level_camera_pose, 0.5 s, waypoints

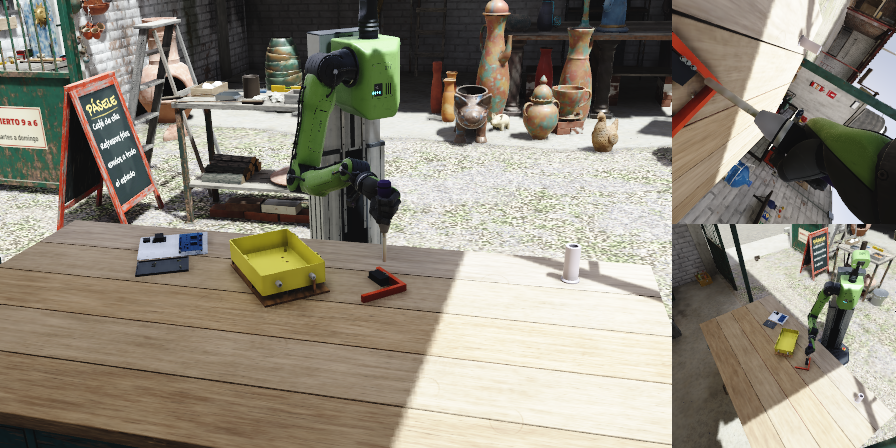R 93 620 1621, -22 14 -97, 97 15 -20, 0, tips 36 66 101, 20 35 72, 6 34 71, -9 30 67. Base. Camera 1590, -1 37 93, 100 3 0
R523655655478514403597515480000t500500500i500500500m500500500r500500500 B500500500

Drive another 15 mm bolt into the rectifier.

R524661657480514403597514482000t498505497i501509484m499511485r498513484
